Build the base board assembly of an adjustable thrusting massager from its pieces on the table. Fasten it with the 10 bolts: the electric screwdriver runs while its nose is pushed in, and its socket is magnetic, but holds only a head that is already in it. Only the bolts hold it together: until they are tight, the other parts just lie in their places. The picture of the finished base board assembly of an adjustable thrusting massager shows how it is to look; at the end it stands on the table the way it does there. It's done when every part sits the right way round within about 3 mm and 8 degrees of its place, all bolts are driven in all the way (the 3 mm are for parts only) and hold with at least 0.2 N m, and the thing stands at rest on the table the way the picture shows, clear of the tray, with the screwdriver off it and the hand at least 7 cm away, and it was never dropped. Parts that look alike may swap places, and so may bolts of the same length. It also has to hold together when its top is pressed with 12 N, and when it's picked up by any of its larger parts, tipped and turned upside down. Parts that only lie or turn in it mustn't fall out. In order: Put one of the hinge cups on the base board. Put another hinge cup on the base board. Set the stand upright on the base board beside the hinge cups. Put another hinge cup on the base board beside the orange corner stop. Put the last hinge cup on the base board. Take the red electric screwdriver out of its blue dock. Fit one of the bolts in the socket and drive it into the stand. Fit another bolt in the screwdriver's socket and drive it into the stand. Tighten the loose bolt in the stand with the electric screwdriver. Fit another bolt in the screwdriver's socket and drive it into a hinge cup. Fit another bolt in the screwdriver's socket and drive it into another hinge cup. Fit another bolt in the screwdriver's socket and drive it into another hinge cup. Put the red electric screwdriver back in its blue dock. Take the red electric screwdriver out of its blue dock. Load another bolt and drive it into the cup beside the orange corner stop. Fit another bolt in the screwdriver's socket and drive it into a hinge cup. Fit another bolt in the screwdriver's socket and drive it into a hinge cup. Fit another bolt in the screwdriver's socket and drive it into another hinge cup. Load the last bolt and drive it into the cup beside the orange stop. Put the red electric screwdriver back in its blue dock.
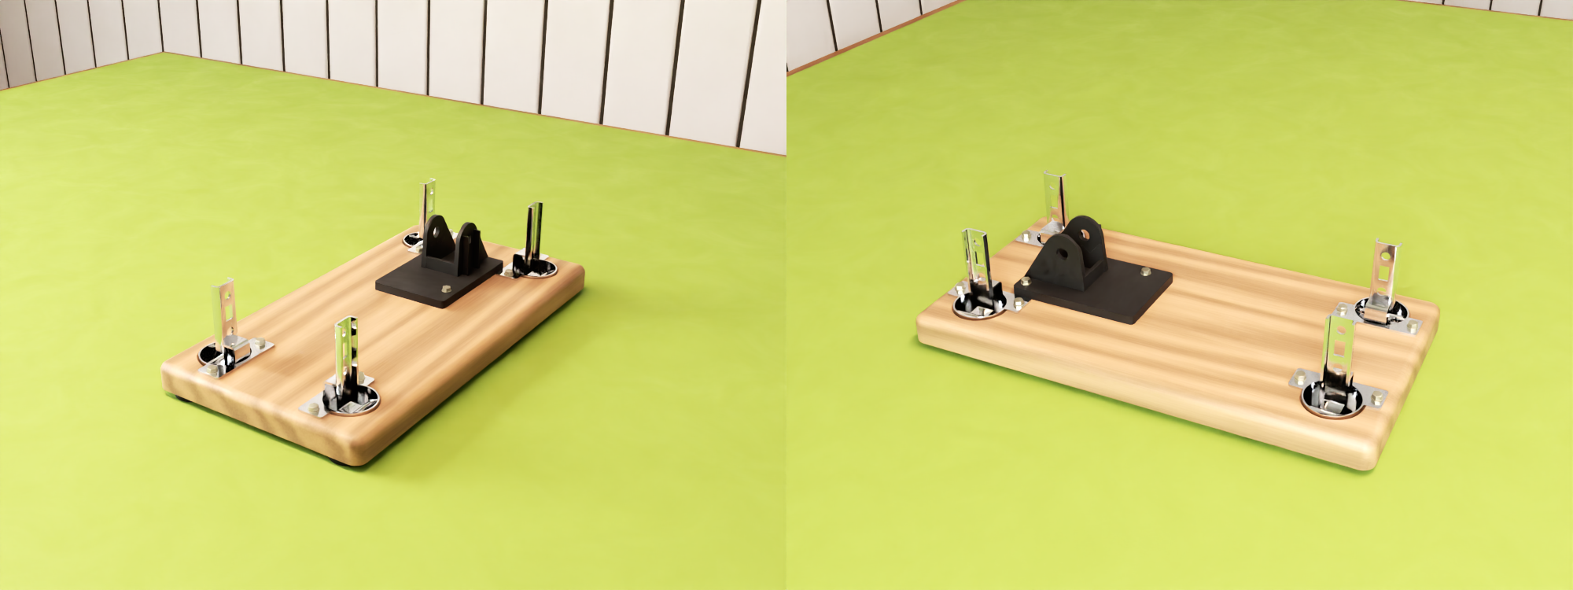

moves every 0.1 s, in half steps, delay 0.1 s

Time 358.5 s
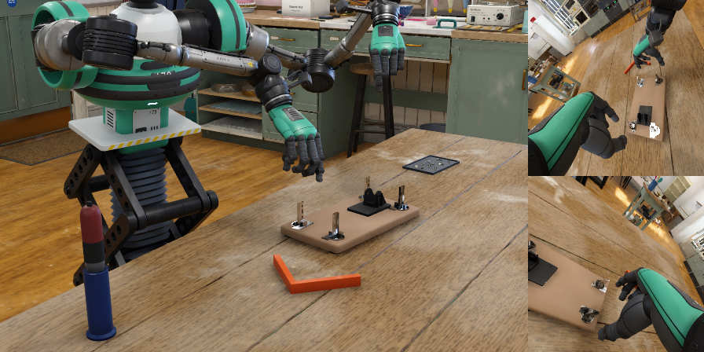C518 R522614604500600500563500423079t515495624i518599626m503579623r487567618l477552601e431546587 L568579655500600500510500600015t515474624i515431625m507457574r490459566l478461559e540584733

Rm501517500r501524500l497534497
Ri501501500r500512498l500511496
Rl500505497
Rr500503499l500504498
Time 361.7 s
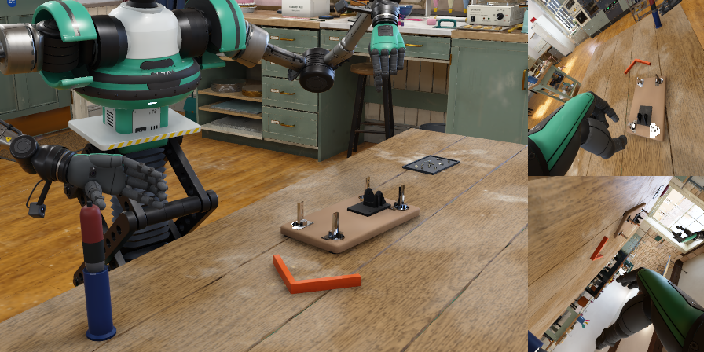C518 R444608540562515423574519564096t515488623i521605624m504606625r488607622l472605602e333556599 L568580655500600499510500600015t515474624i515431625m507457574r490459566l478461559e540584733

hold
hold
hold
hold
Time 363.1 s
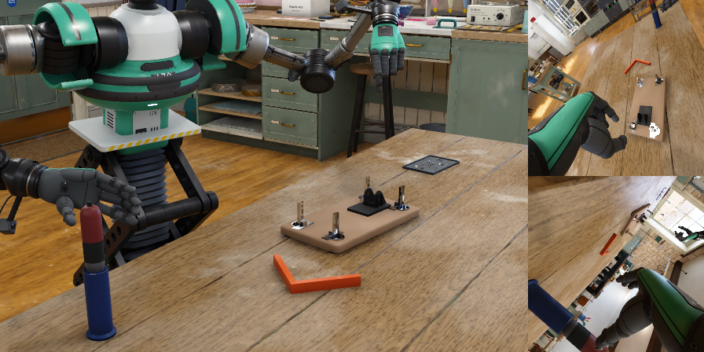C518 R433611528563514423574520564096t515488623i521605624m504606625r488607622l472605602e332556599 L568579655500600499510500600015t515474624i515431625m507457574r490459566l478461559e540584733

R455514450
R461512455
R470510464
R481504479
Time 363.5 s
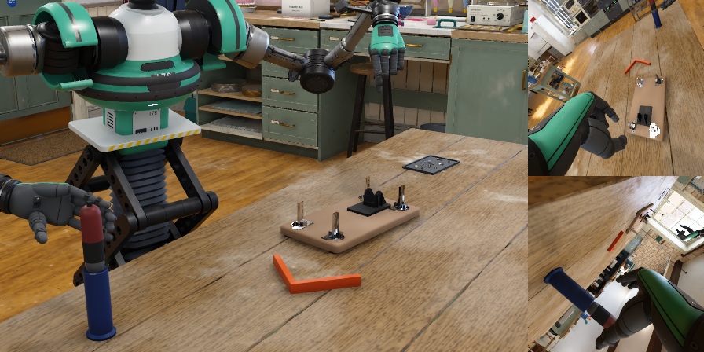C518 R425615518563514423574520564096t515488623i521605624m504606625r488607622l472605602e334558597 L568579655500600499510500600015t515474624i515431625m507457574r490459566l478461559e540584733

R493500492
hold
hold
R501500502502500499500
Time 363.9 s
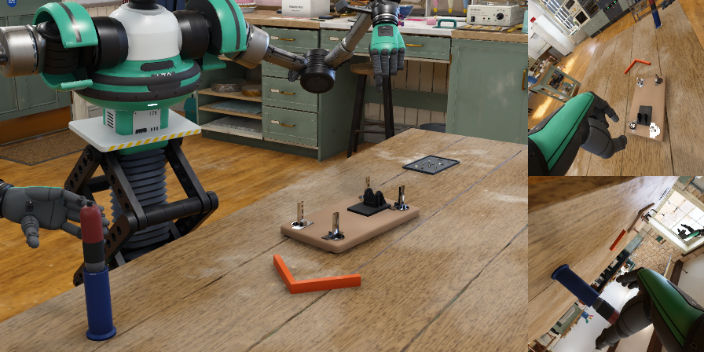C518 R423615516563514423574520564096t515488623i521605624m504606625r488607622l472605602e335558596 L568579655500600499510500600015t515474624i515431625m507457574r490459566l478461559e540584733

hold
hold
R500498500
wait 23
R502500499
R512500489
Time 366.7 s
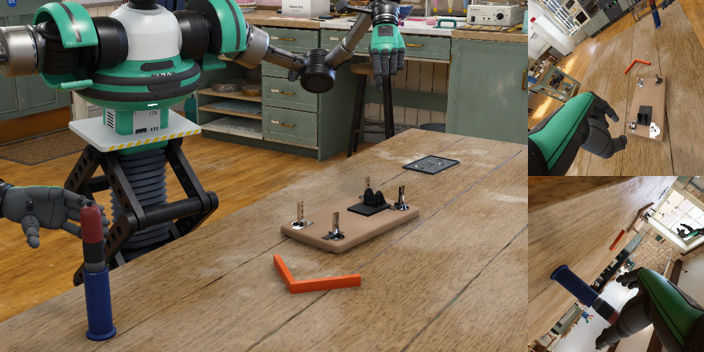C518 R423615516563515423574519564096t515488623i521605624m504606625r488607622l472605602e335558596 L568579655500600500510500600015t515474624i515431625m507457574r490459566l478461559e540584733

R526500476
R536500466
R539500464
R538500462
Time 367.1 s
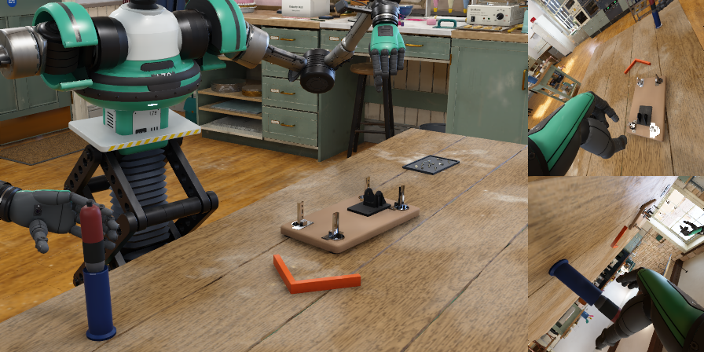C518 R429615511563515424574519564096t515488623i521605624m504606625r488607622l472605602e339560593 L568579655500600500510500600015t515474624i515431625m507457574r490459566l478461559e540584733

R537498463
R534498462
R532498459
R532498459e544508473
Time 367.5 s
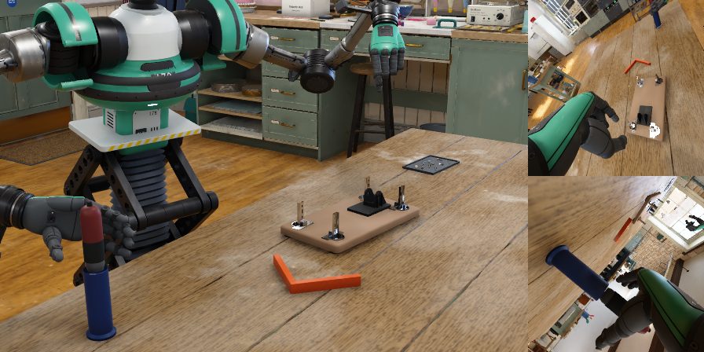C518 R437615502563515424574519565096t515488623i521605624m504606625r488607622l472605602e346564587 L568579655500600499510500600015t515474624i515431625m507457574r490459566l478461559e540584733

R531500462
R525498467
R518500476
R512498481
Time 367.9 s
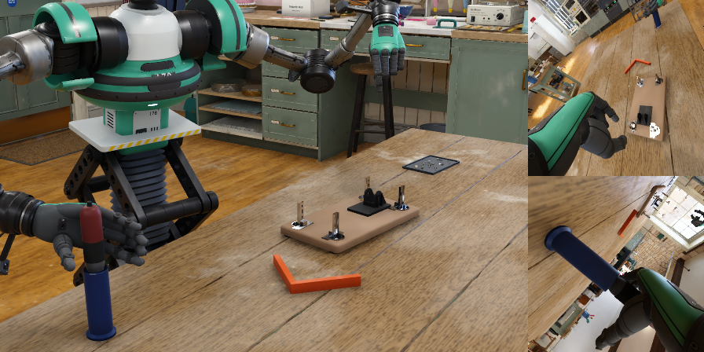C518 R443615495563515424574519565096t515488623i521605624m504606625r488607622l472605602e356566581 L568579655500600500510500600015t515474624i515431625m507457574r490459566l478461559e540584733

R512500484
R508500491
hold
hold
